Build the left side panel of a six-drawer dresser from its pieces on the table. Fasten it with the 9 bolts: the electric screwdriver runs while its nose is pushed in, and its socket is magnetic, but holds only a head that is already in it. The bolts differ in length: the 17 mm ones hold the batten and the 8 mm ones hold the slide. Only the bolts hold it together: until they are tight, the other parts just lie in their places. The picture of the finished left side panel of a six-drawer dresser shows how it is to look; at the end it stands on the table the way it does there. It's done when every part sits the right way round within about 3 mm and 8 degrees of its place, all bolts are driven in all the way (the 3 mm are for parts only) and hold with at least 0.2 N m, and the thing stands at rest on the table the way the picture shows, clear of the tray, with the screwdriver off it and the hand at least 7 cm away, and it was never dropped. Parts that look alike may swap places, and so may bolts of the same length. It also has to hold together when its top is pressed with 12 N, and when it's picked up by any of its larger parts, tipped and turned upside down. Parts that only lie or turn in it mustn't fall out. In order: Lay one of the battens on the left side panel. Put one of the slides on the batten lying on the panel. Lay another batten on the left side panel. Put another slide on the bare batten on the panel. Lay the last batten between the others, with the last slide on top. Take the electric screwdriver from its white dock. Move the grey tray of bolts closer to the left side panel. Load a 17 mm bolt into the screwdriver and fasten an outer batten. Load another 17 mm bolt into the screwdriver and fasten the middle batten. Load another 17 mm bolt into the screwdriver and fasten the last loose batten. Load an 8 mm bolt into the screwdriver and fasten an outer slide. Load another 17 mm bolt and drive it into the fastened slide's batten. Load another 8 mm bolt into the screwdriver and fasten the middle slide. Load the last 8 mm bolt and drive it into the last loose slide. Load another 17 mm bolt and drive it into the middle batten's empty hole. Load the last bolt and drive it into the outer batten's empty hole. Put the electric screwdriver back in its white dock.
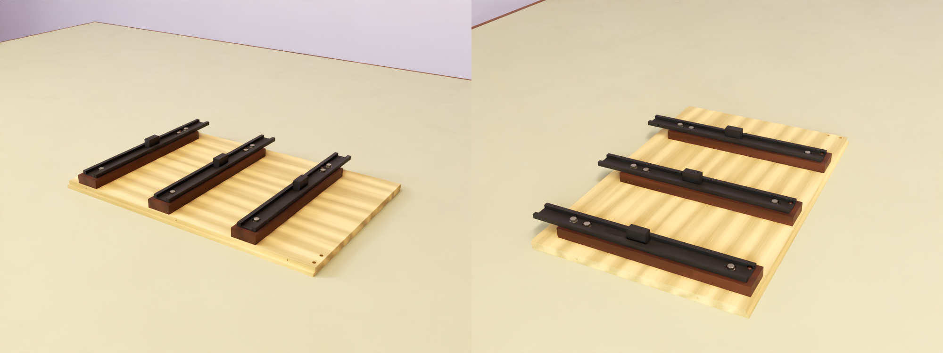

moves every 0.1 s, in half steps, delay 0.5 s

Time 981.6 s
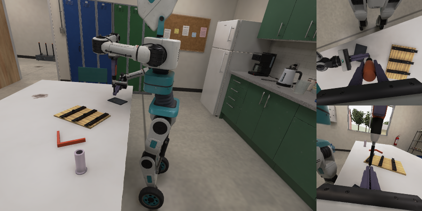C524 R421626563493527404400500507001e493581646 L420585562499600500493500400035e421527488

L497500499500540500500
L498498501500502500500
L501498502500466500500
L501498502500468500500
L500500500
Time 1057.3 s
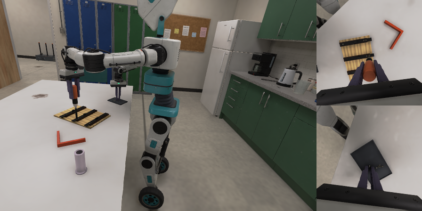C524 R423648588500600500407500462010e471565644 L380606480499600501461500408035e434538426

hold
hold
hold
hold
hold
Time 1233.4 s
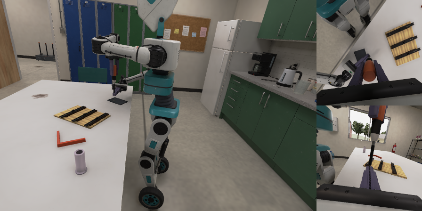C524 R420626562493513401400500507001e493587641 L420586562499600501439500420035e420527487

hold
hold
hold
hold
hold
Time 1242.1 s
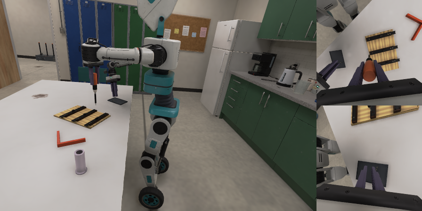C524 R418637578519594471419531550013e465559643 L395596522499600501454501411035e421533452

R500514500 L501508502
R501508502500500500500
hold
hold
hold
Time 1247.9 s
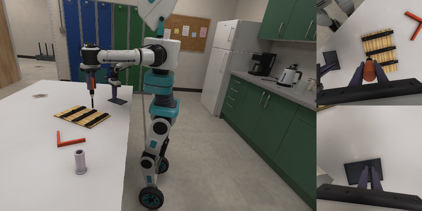C524 R416645582500600499430501571010e462559639 L393603518499600501454500411035e423536448

hold
hold
hold
hold
hold
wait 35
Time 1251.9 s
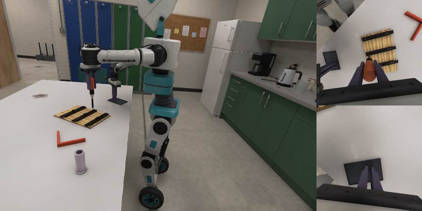C524 R416645582500600499430501571010e462559639 L393603518499600501454500411035e423536448

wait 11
L502500499
R501502497 L505502497
R501506497 L507504496
R502510499 L505504497
R500512500 L502506499
R500512500 L500506500
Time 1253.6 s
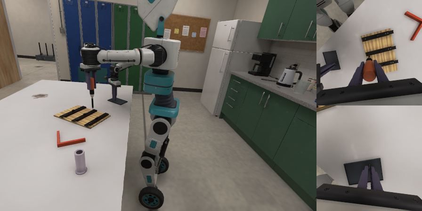C524 R416645582500600499430501571010e462559639 L393603518499600501454500411035e423536448

R501510502 L500504500
hold
R500504500 L502504499
hold
hold
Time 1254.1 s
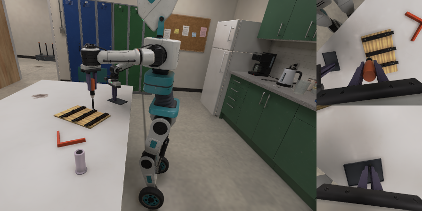C524 R416647581500600499430501571010e461560638 L394604517499600501454500411035e423537447

hold
hold
hold
hold
hold
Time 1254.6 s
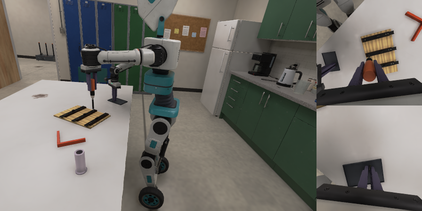C524 R416648581500600499430501571010e462560638 L394604517499600501454500411035e423537447

hold
hold
hold
hold
hold
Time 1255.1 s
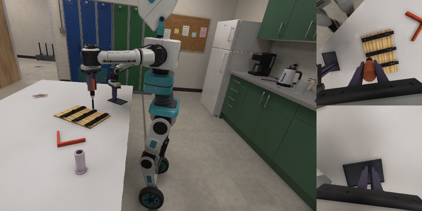C524 R416648581500600499430501571010e461560638 L394604517499600501454500411035e423537447

hold
hold
hold
hold
hold
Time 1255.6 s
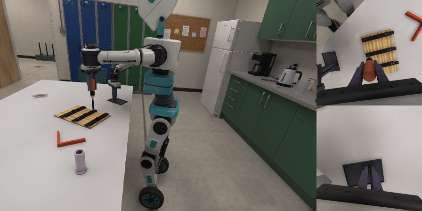C524 R416648581500600499430501571010e461560638 L394604517499600501454500411035e423537447

hold
hold
hold
hold
hold
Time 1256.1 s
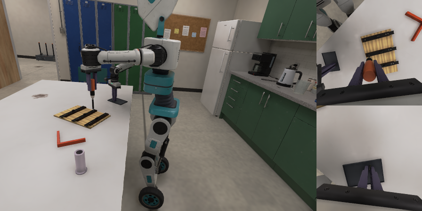C524 R416648581500600499430501571010e461560638 L394604517499600501454500411035e423537447

hold
hold
hold
hold
hold
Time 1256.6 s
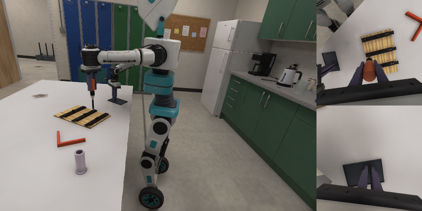C524 R416648581500600499430501571010e461560638 L394604517499600501454500411035e423537447

hold
hold
hold
hold
hold
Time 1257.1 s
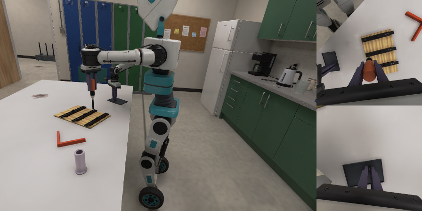C524 R416648581500600499430501571010e461560638 L394604517499600501454500411035e423537447

hold
hold
hold
hold
hold
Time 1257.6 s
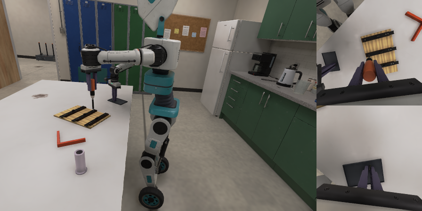C524 R416648581500600499430501571010e461560638 L394604517499600501454500411035e423537447

hold
hold
hold
hold
hold
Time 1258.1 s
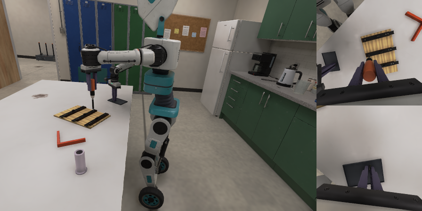C524 R416648581500600499430501571010e461560638 L394604517499600501454500411035e423537447

hold
hold
hold
hold
hold
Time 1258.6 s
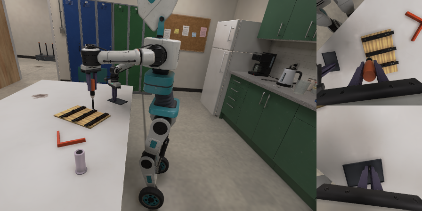C524 R416648581500600499430501571010e461560638 L394604517499600501454500411035e423537447

hold
hold
hold
hold
hold
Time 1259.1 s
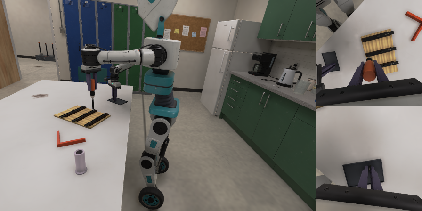C524 R416648581500600499430501571010e461560638 L394604517499600501454500411035e423537447

hold
hold
hold
hold
hold
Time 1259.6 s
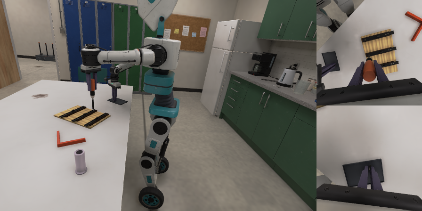C524 R416648581500600499430501571010e461560638 L394604517499600501454500411035e423537447

hold
hold
hold
hold
hold
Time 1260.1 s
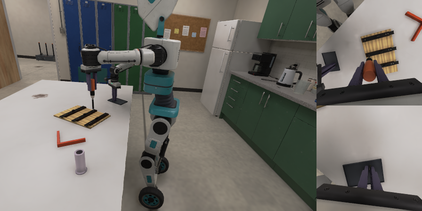C524 R416648581500600499430501571010e461560638 L394604517499600501454500411035e423537447

hold
hold
hold
hold
hold
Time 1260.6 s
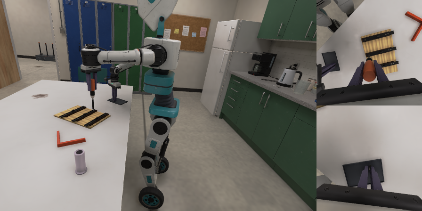C524 R416648581500600499430501571010e461560638 L394604517499600501454500411035e423537447

hold
hold
hold
hold
hold
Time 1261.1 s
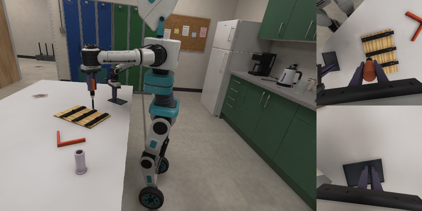C524 R416648581500600499430501571010e461560638 L394604517499600501454500411035e423537447

hold
hold
hold
hold
hold
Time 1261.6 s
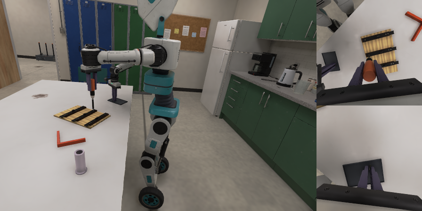C524 R416648581500600499430501571010e461560638 L394604517499600501454500411035e423537447

hold
hold
hold
hold
hold
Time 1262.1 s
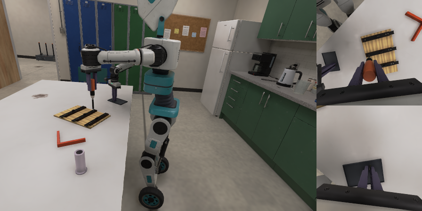C524 R416648581500600499430501571010e461560638 L394604517499600501454500411035e423537447

hold
hold
hold
hold
hold
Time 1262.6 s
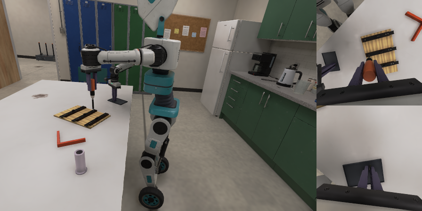C524 R416648581500600499430501571010e461560638 L394604517499600501454500411035e423537447

hold
hold
hold
hold
hold
